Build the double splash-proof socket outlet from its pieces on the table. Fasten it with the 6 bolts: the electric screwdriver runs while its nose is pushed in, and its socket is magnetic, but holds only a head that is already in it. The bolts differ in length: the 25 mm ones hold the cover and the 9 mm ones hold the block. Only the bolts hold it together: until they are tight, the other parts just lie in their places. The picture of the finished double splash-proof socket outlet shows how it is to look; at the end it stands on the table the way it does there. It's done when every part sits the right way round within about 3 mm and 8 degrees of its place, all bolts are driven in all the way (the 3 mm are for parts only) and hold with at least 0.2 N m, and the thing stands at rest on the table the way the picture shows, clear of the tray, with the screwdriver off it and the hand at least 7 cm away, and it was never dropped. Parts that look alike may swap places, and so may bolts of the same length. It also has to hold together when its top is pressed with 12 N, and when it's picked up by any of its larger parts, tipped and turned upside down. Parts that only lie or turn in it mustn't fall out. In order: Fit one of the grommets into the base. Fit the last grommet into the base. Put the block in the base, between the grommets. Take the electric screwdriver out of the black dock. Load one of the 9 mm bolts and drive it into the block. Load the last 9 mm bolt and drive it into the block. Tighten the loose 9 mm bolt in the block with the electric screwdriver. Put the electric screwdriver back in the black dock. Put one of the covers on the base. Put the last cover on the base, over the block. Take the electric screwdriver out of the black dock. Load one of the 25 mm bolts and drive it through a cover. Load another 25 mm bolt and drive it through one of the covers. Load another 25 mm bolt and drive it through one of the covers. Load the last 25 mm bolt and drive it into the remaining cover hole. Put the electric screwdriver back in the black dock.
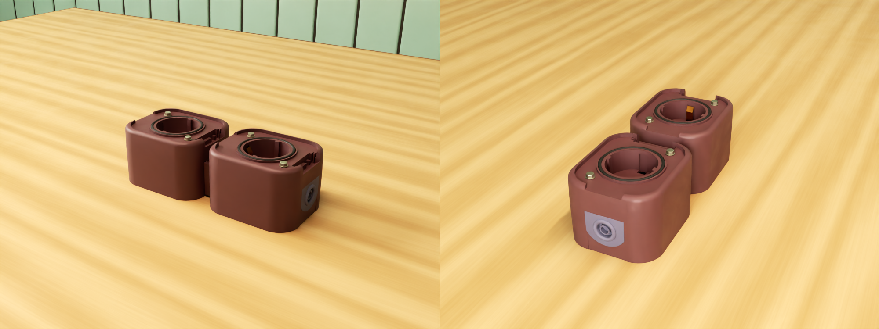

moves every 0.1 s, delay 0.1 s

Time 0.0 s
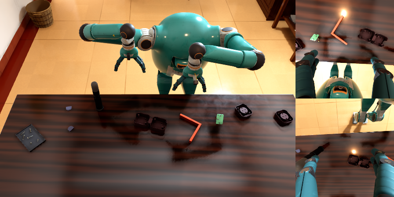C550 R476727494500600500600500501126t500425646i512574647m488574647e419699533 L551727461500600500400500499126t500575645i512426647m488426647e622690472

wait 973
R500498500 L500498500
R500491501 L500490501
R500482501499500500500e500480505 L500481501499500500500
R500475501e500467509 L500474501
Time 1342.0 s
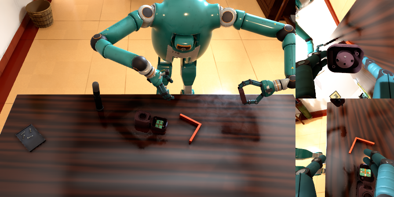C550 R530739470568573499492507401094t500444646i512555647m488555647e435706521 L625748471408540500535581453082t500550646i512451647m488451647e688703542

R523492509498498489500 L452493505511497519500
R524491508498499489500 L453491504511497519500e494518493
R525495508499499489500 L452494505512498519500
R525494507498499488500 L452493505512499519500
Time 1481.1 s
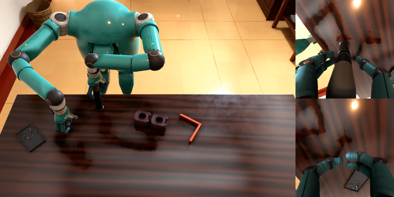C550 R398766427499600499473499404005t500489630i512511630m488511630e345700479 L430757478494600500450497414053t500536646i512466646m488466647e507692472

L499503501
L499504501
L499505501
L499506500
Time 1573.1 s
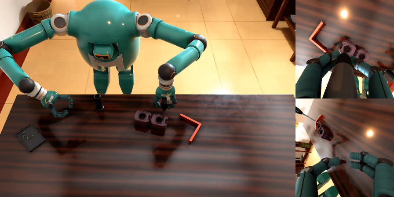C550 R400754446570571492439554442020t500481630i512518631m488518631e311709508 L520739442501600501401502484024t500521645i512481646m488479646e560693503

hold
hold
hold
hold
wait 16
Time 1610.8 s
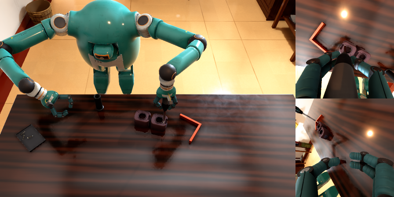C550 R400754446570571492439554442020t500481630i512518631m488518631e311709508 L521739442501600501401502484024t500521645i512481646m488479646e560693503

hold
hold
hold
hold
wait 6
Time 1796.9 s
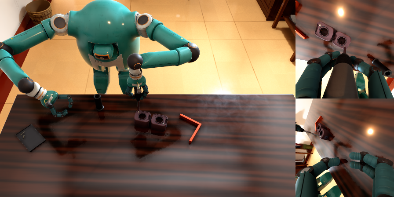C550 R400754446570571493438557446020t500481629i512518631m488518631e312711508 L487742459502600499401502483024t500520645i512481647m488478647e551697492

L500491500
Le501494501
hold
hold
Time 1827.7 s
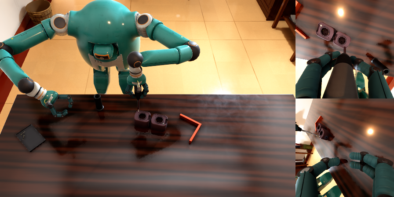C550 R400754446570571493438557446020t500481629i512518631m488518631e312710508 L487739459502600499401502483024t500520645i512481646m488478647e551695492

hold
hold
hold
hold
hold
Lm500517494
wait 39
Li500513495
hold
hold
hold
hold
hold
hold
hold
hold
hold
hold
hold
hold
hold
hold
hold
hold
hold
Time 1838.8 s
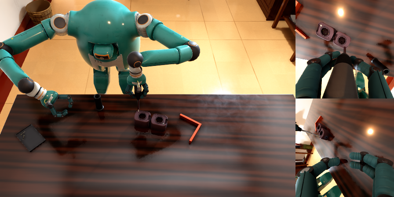C550 R400754446570571493438557446020t500481629i512518631m488518631e312710508 L487739459502600499401502483024t500520645i512481647m488478647e551695492

L500502500
L500503501
L499504501
L500504500
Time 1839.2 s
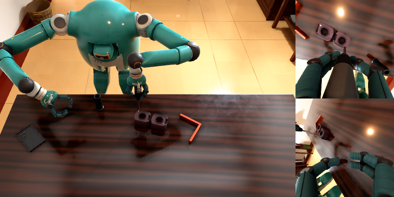C550 R400754446570571493438557446020t500481629i512518631m488518631e312710508 L487740459502600499401502483024t500520645i512481647m488478647e551696492

L500503500
hold
hold
L500500500
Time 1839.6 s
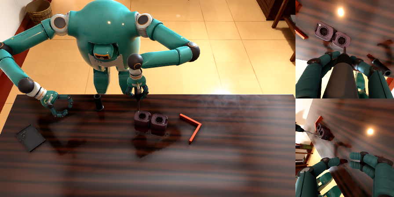C550 R400754446570571493438557446020t500481629i512518631m488518631e312710508 L487742459502600499401502483024t500520645i512481647m488478647e551697492

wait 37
Li500514495
hold
hold
hold
hold
hold
hold
hold
hold
hold
hold
hold
hold
hold
hold
hold
hold
hold
hold
hold
hold
L500501500
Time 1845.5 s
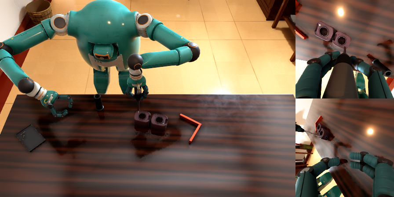C550 R400754446570571493438557446020t500481629i512518631m488518631e312710508 L487742459502600499401502483024t500520645i512481647m488478647e551697492

L500504500
L500506500
L500506499
L500505499
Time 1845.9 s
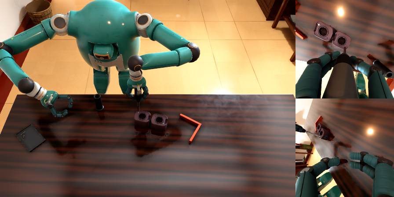C550 R400754446570571493438557446020t500481629i512518631m488518631e312710508 L487744459502600499401502483024t500520645i512481647m488478647e551698493

L500506500t500486495i500510497m500512496
L500504500t500496499i500503499m500504499
L500502501t500501500i500499500m500499500
L500503501501500500500t500502500i500498500m500498500
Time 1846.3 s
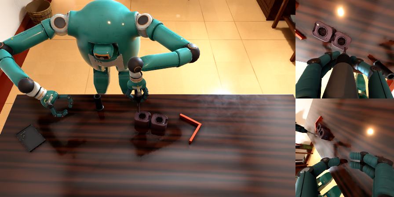C550 R400754446570571493438557446020t500481629i512518631m488518631e312710508 L487746459502600499401502483025t500521645i512481647m488477647e552699493

L500503502502500501500t500502500i500498500m500498500
hold
L501502501501500500500
Lt500499500m500502499
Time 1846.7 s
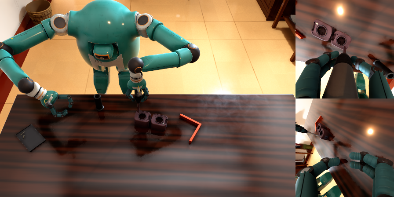C550 R400754446570571493438557446020t500481629i512518631m488518631e312711508 L487747460501600500401501483030t500523645i512478647m488475647e552699493

Lt500495500i500501500m500507499
hold
Lt500499500m500501500
Lt500493497i500507498m500506498
Lt500485494i500513496m500511496
Lt500481492i500516495m500515495
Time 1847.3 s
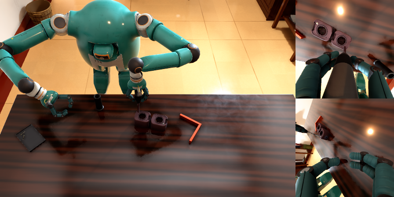C550 R400754446570571493438557446020t500481629i512518631m488518631e312711508 L487747460501600501401501483027t500522646i512479647m488477647e552699493

Li500515495
Lt500481492i500515494m500515495
hold
Li500515495
hold
L500505500
L500508500
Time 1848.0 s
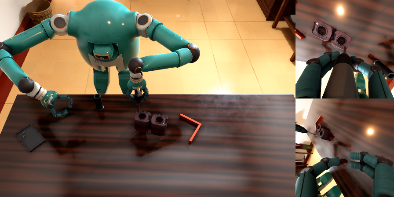C550 R400754446570571493438557446020t500481629i512518631m488518631e312710508 L487747460501600501401501483024t500521645i512480646m488478646e552699493

L500510501
L500511501
L501514501
L501516501
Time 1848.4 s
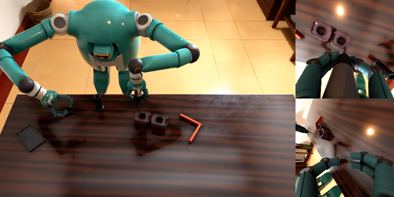C550 R400754446570571493438557446020t500481629i512518631m488518631e312710508 L487748460501600500401501483024t500520645i512480646m488478646e552700493

L501517501
hold
L501518500
hold
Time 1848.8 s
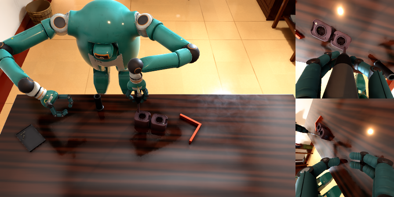C550 R400754446570571493438557446020t500481629i512518631m488518631e312711508 L486748460501600500401501483024t500520645i512480646m488478646e552700493

L502518501
hold
L502518501
hold
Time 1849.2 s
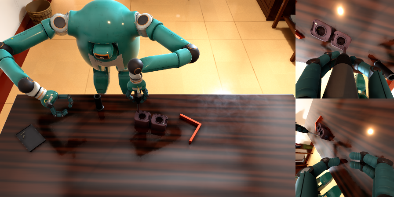C550 R400754446570571493438557446020t500481629i512518631m488518631e312711508 L486748459501600500401501483024t500520645i512480646m488478646e551700493

hold
L502518501
hold
L502519501
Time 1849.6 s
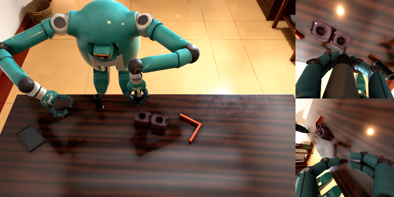C550 R400754446570571493438557446020t500481629i512518631m488518631e312711508 L486748460501600500401501483024t500520645i512480646m488478646e552700493

hold
hold
hold
hold
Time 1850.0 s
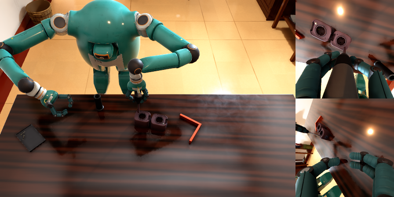C550 R400754446570571493438557446020t500481629i512518631m488518631e312711508 L486749459501600500401501483024t500520645i512480646m488478646e552700493

hold
hold
L502519501
hold
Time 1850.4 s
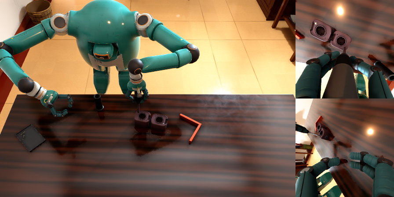C550 R400754446570571493438557446020t500481629i512518631m488518631e312711508 L486749459501600500401501483024t500520645i512480646m488478646e552700493

hold
hold
L501519501
hold
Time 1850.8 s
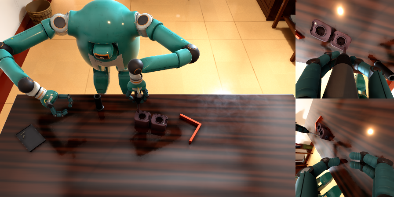C550 R400754446570571493438557446020t500481629i512518631m488518631e312711508 L486749459501600500401501483024t500520645i512480646m488478646e552701493

L502519501
hold
L502519501
hold
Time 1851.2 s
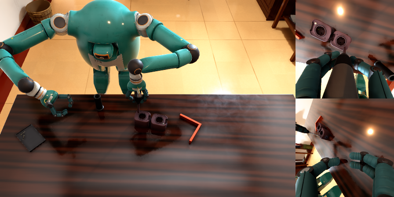C550 R400754446570571493438557446020t500481629i512518631m488518631e312710508 L486749459501600500401501483024t500520645i512480646m488478646e552701493

hold
L502519501
hold
L502519501
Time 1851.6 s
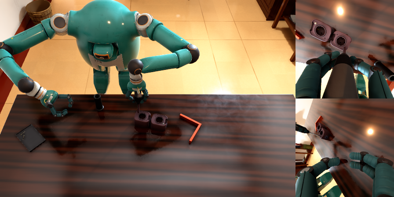C550 R400754446570571493438557446020t500481629i512518631m488518631e312710508 L486749459501600500401501483024t500520645i512480646m488478646e552701493

hold
L502520501
hold
L502519501
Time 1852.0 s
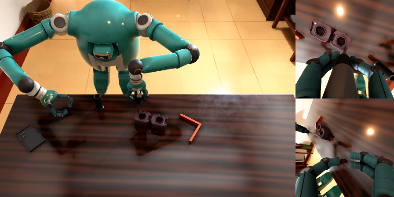C550 R400754446570571493438557446020t500481629i512518631m488518631e312710508 L486749459501600500401501483024t500520645i512480646m488478646e552701493

hold
hold
L501519501
hold
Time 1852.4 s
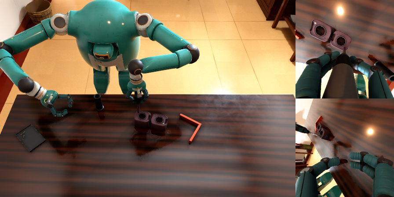C550 R400754446570571493438557446020t500481629i512518631m488518631e312710508 L486750460501600500402501483024t500520645i512480646m488478646e552701493

hold
L502519501
hold
hold
Le497539500
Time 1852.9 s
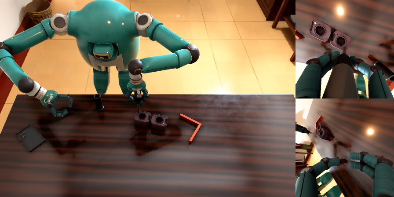C550 R400754446570571493438557446020t500481629i512518631m488518631e312710508 L486750460501600500401501483024t500520645i512480646m488478646e552701493

hold
L502518500
R500500498 L501514500
L501509501e502497502
